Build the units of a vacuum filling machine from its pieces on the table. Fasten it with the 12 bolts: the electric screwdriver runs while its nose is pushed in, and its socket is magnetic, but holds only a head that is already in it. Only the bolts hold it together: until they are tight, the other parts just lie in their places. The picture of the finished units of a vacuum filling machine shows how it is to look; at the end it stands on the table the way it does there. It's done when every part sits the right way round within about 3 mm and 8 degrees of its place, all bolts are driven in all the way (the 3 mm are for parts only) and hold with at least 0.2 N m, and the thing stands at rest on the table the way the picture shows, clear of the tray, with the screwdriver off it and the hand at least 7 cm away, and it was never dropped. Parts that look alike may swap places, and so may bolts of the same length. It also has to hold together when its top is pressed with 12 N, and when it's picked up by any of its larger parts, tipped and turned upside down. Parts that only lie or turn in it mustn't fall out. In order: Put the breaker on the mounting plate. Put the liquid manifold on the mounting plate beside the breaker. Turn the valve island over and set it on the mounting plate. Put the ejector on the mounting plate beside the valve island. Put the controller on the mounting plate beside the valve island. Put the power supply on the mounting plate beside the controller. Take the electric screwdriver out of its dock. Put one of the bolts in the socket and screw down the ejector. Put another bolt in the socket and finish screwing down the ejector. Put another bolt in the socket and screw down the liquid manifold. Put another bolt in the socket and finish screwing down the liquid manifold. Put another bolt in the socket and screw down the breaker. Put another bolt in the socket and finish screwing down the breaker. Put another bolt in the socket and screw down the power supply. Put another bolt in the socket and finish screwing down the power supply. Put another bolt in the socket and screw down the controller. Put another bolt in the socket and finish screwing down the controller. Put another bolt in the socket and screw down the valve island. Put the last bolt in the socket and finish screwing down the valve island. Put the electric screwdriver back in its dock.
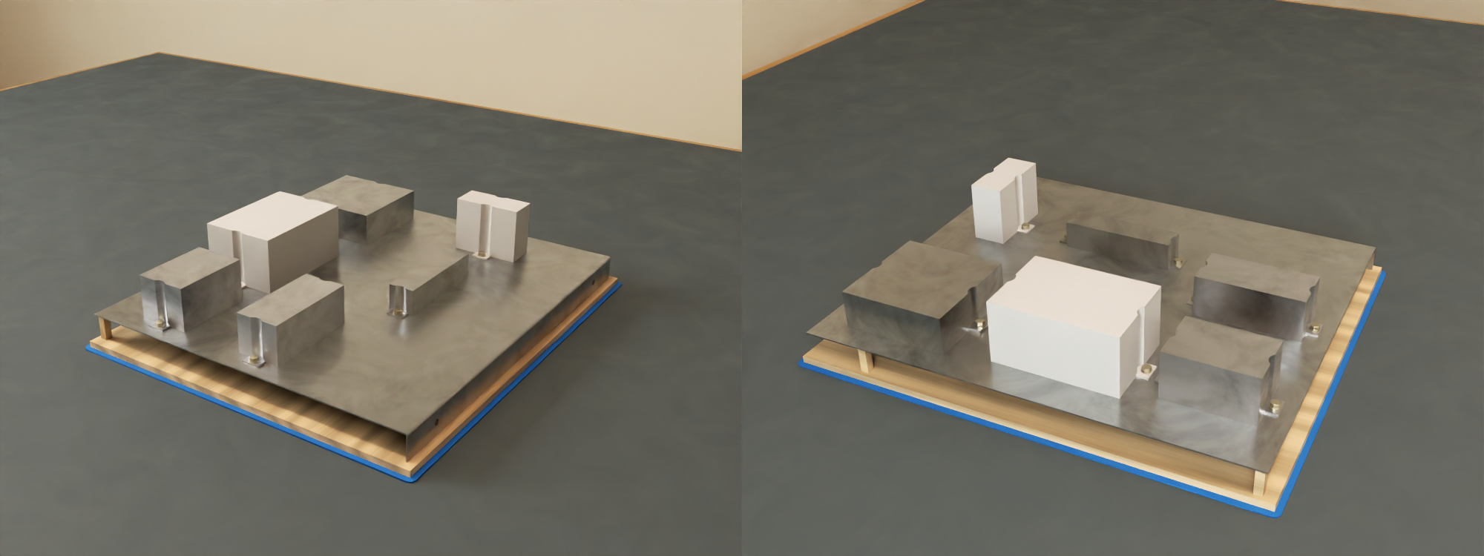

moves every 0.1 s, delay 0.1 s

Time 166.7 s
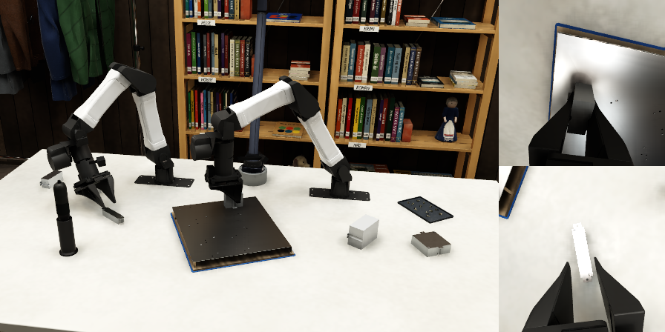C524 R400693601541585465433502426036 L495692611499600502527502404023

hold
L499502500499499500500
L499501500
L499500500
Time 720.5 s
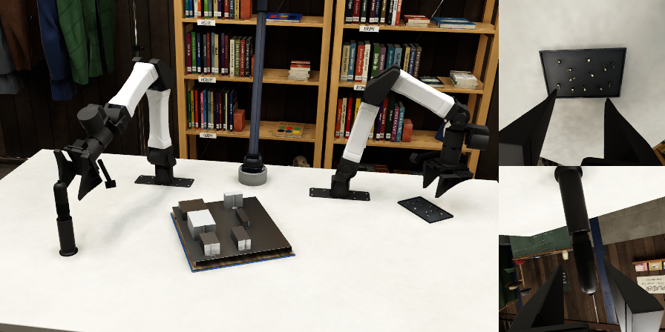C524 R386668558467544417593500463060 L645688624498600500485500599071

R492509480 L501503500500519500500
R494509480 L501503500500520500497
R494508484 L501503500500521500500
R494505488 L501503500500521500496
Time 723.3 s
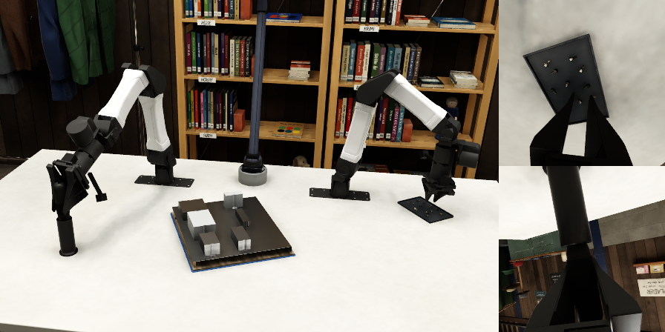C524 R382672548467545417593500464033 L647696624499600502599501486022

L501504500500521500500
L501503500500521500497
L501503500500521500500
L501503500501521500494
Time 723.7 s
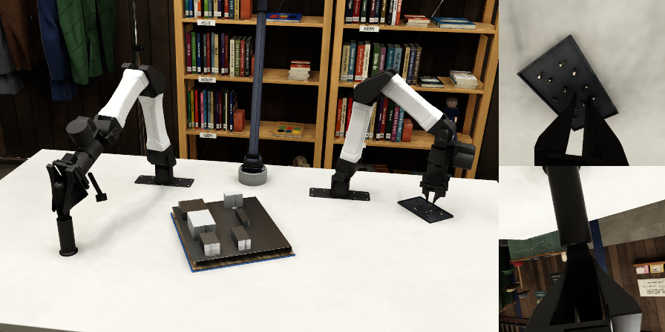C524 R382672548467545417593500464033 L647697624500600502592501460016

L501502500501520500500
L501502501500519500500
L501502501500516500500
L501502500500513499500
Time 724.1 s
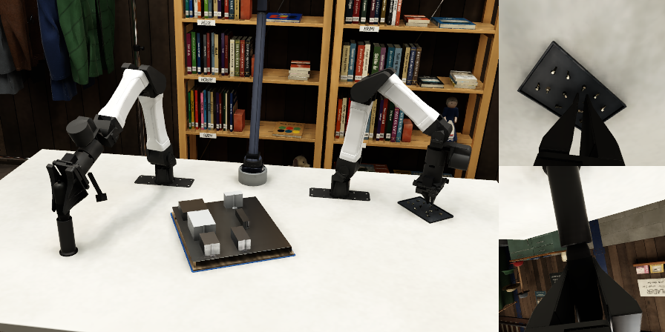C524 R382672548467545417593500464033 L647698625500600502579502438010

L501501500500508499500
L501500501500505500500
hold
L500500500500501500500
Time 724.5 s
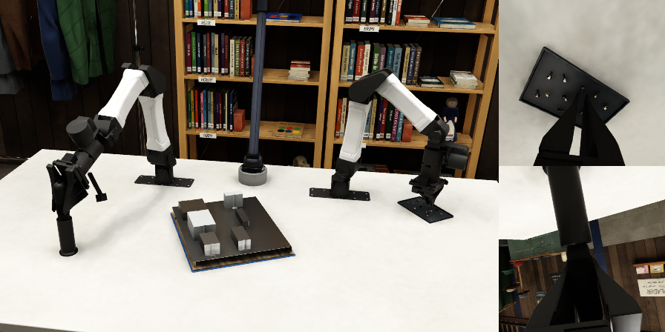C524 R382672548467545417593500464033 L648699625500600502572501431010

L500500500
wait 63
L500502500499501500500
L500504499498501500500
L499506499498501500500
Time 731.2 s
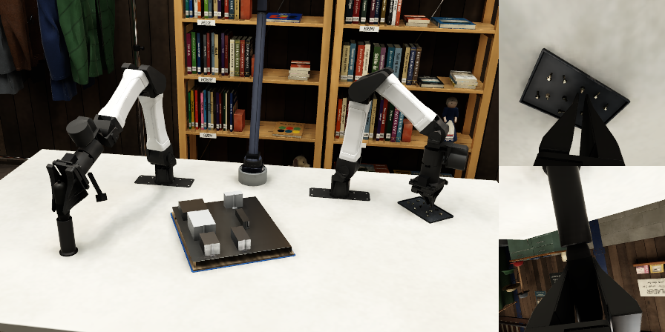C524 R382672548467545417593500464033 L648699625500600501571501430010

L499507499
L500506500
L500505500
L500504499
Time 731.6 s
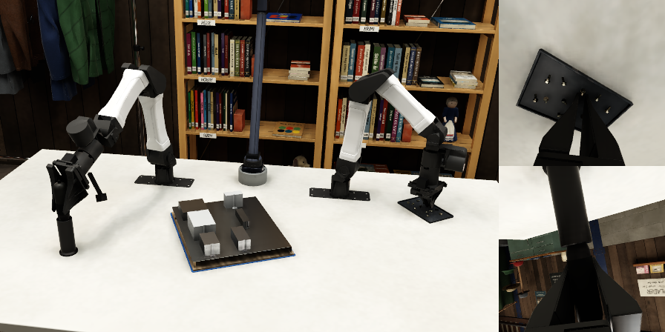C524 R382672548467545417593500464033 L647702625500600500571500430010

L499504499499500501500
hold
L499503499
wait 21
L500501499499501500500
L500500500
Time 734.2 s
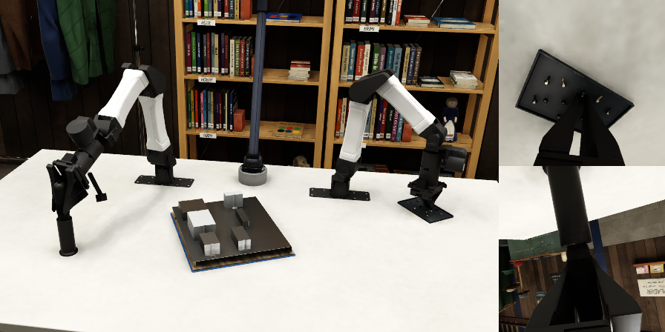C524 R382672548467545417593500464033 L647702625500600500571500429010

hold
hold
hold
L500501499500501500490
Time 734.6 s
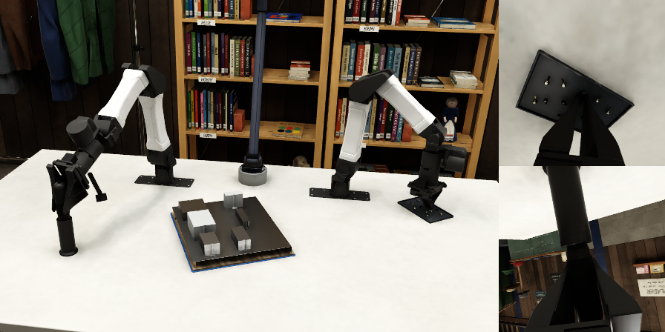C524 R382672548467545417593500464033 L647702625500600500571500429010

hold
hold
hold
L501501499
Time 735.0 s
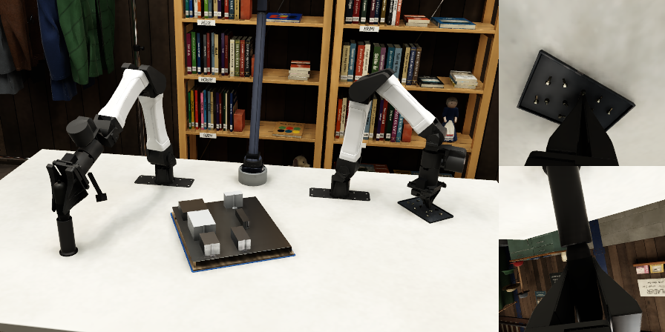C524 R382672548467545417593500464033 L647702625500600500570500429001

hold
L500500499
L500498500
L501496500500500500500
L500493499
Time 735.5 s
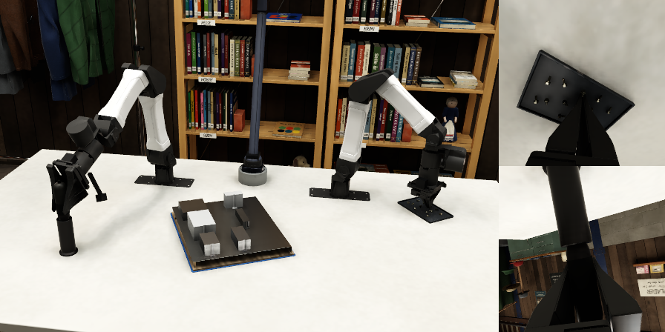C524 R382672548467545417593500464033 L647701625500600500570500429001

L501492500
L500493500
L500496500
hold
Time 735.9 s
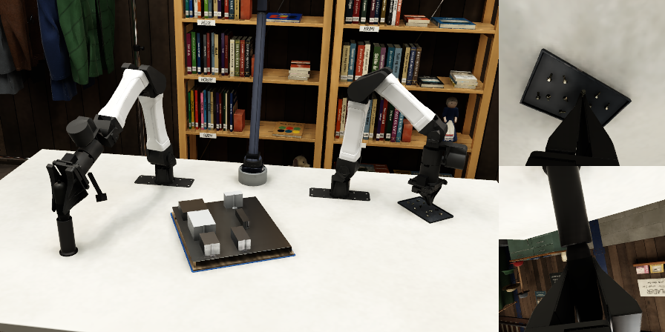C524 R382672548467545417593500464033 L647699625500600500570500429001

hold
hold
hold
hold
hold
hold
hold
hold
hold
hold
hold
hold
L500499500
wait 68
R500500499
R499494498498500500500 L500496500
R498485495496500501500 L499490500
R500475495 L496484494499497501500
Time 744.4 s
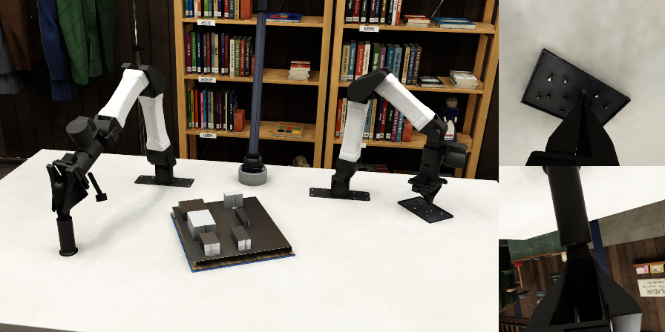C524 R382672548467544417593500463033 L647698625500600500570500429001

R500465495495500502500 L492481485498494502500
R500454495 L485484475496489503500
R499446495 L479492466495485505500
R499441495 L474498461495482507500
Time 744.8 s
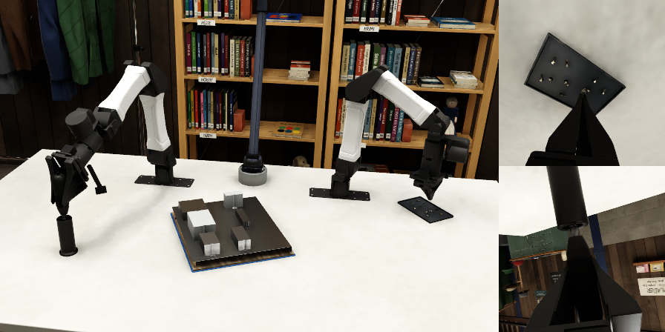C524 R383662548467544417593500464033 L644692618498600496577499436001

R499439494 L471501459496482508500
R503441491495498501500 L466500459497482508500
R511445488494496501500 L463499461498482509500
R525458482491492501500 L460498463499482510500
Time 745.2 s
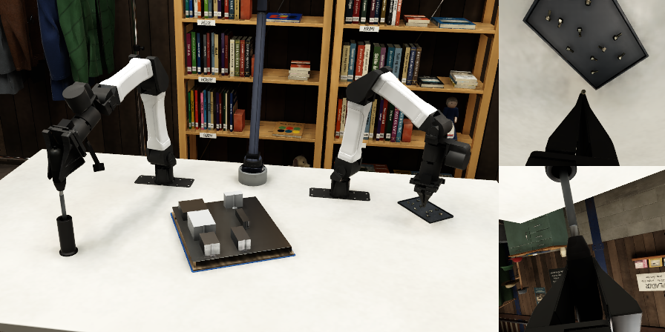C524 R384644547469544416594500465033 L633692603490599490589505455001

R541472476489487500500 L458498465500482511500
R552481475488483500500 L456497467501482511500
R555483477487482500500 L456497469502483511500
R555484481487483500500 L454496472503483512500
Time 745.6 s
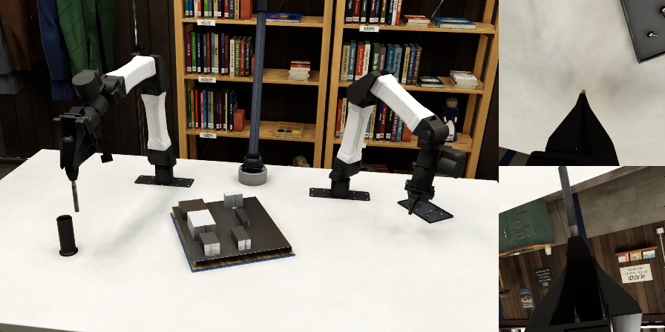C524 R400638541484538409598496481033 L618691589479597486596517477001

R555484485488482499500 L452496473504484512500
R556484488488482499500 L450494475506484512500
R557483490487482499500 L450492477507484512500
R557484493487483499500 L449491479508485512500
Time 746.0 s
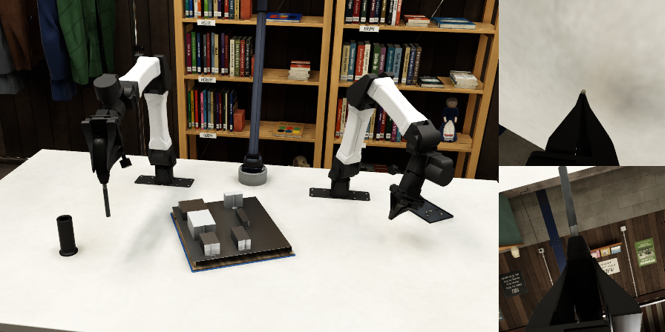C524 R420637537507530405600493505033 L600689579468593485595533498001

R559483497487482499500 L448492480509485512500
R559483501487482498500 L447492484510486511500
R560483504487481498500 L447491487511486511500
R559483508488481498500 L447490489512487511500
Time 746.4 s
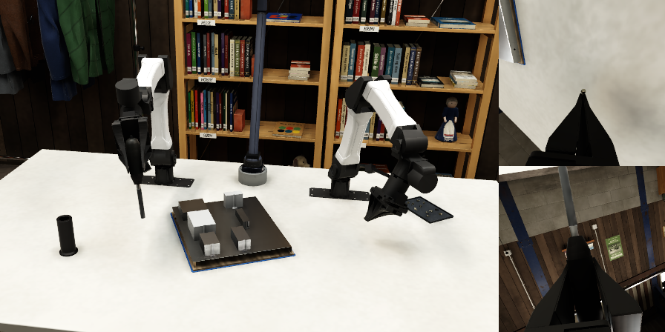C524 R442636538529520406596492528033 L581686572456589488587545520001

R557482511488482498500 L448489490513487510500
R556483515488482498500 L448489492514488510500
R554483518488482497500 L449489493515488509500
R553484522488482497500 L449490496516489508500
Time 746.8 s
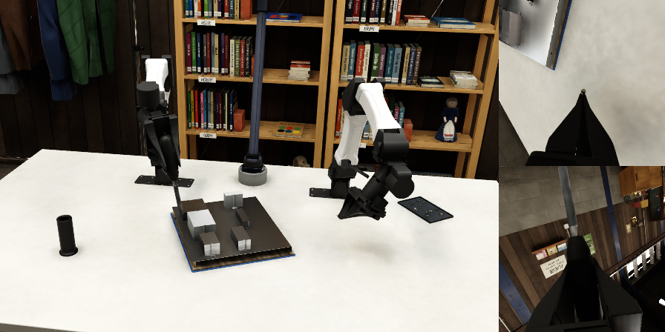C524 R463635543550512415586493550033 L561682568446584495575551541001

R553484525488482497500 L450488498516489508500
R552484528488482497500 L451488501517490507500
R551484531488481496500 L453487503518490506500
R550484534488481496500 L454488504518491505500
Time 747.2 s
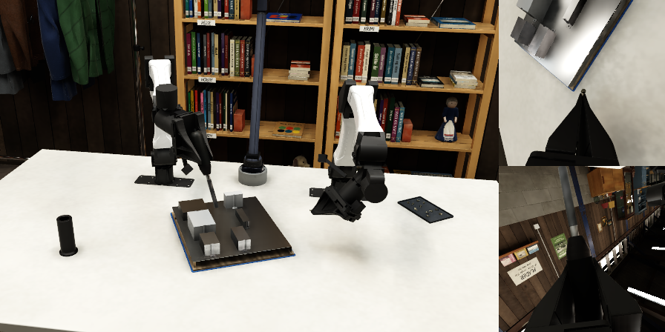C524 R482635554569504428572495569033 L543678567438578504563547561001

R547485536488481496500 L455489505518491505500
R543486538488482496500 L461491504516493504500
R540487540489482496500 L468492504513494502500
R534490534490485496500 L477494502509496501500
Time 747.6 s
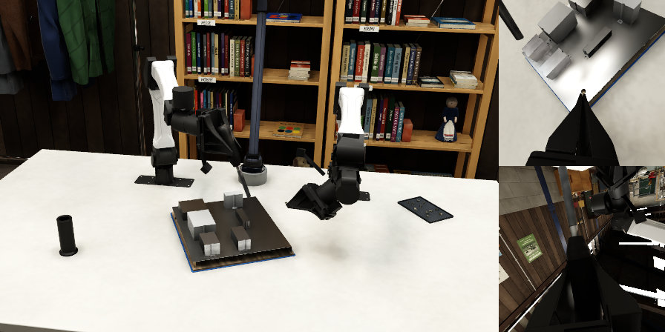C524 R499634568584497446554499584033 L527674568433573513554536577001

R525494523491489497500 L486496502506497501500
R516495512493494497500 L492497502
R508495504 L495496502
R503492500 L497495501
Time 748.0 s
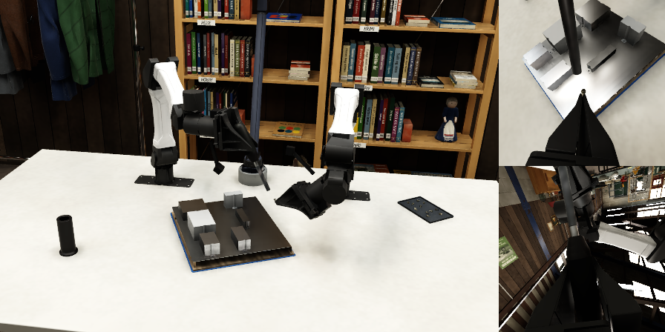C524 R508636576591494458542502591033 L522673569432571516551531581001

R501490498 L497495501
L498496501
R501488499
hold
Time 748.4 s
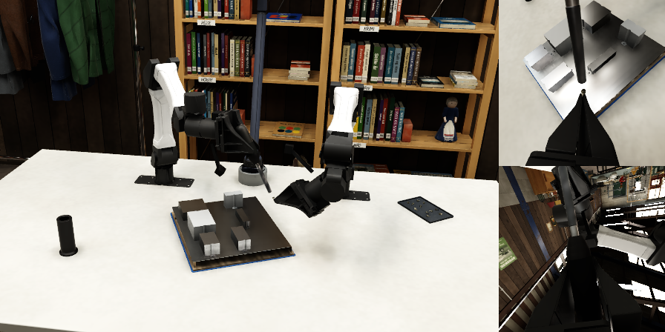C524 R508637576591494458542502591033 L521671570432571516551531581001

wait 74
L499498501
L498497502502500501500
L498497503503499502500
L497496503504499502500
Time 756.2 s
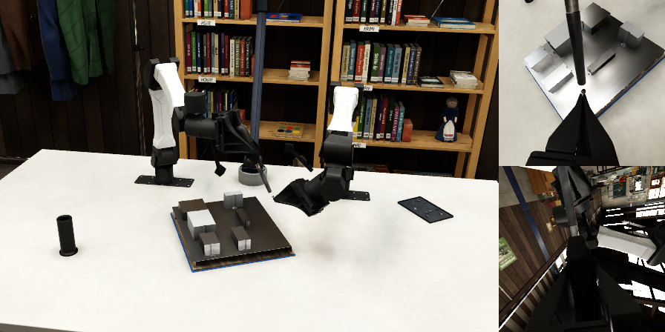C524 R508637576591494458542502591033 L521671570431570517550530581001

L497496504504499502500
L497495503503499502500
L498496502
L498496501
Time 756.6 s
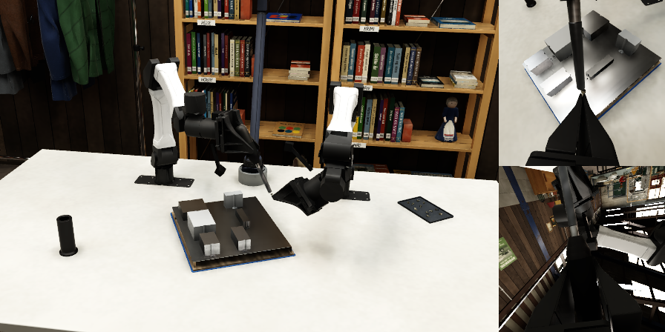C524 R508637576591494458542502591033 L520669571429568519549528583001

R500488499 L498497501
R500489499 L498497501
R501490499 L498497501501500501500
R501490499496500498500 L498497500
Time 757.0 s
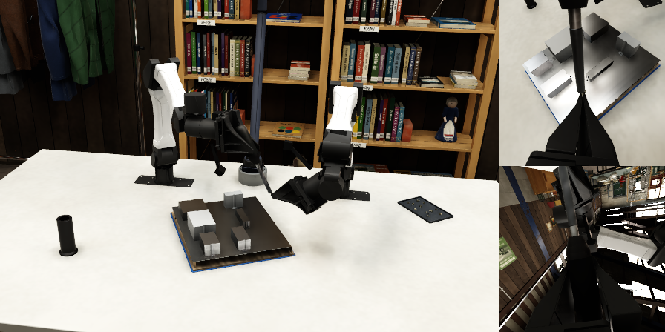C524 R508637576591493458542502591033 L519669571429568519549528583001

R500492498 L497496499501499502500
R500493498497501499500 L497496499
R501494499 L497495499
R500495499 L496495500502500503500
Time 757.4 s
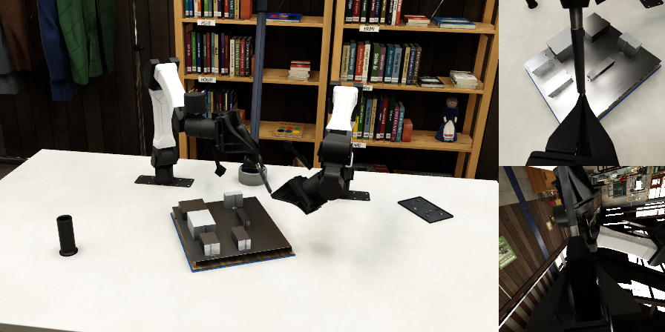C524 R508637576590493458542502591033 L519669571429568518548528583001

R500496500498500499500 L496494499
hold
R500496500 L496494500505498502500
R500497499499500500500 L497494502511494500500
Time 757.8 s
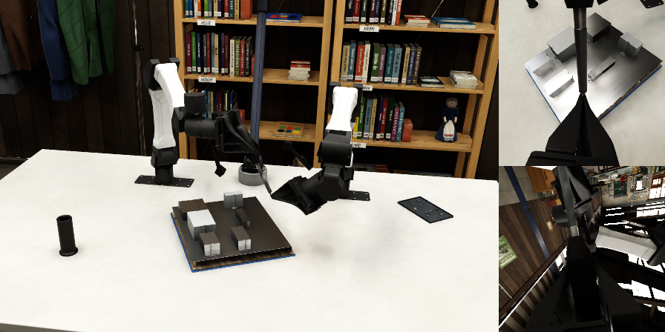C524 R508637576590493458542502591033 L519669570429568519548526584001

R501498499 L498493502514492499500
R501498500 L498493503515492498500
L498493503514492499500
R500499500 L498492504513493500500
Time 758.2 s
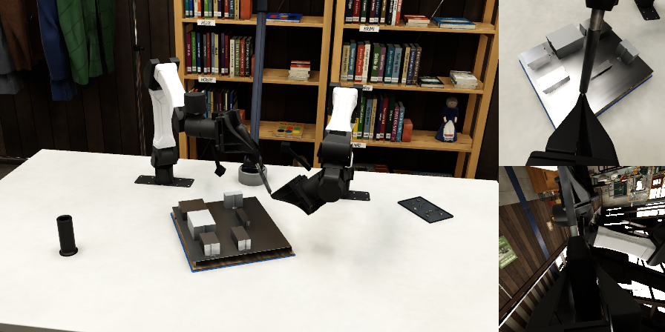C524 R508637576590493458542502591033 L519668571431569523540509591001

R500500500501503499500 L498492504508493502500
R500500500504507498500 L497492503503494504500
R500500500505510497500 L496491502500493506500
R500500499506511497500 L496491502499493507500
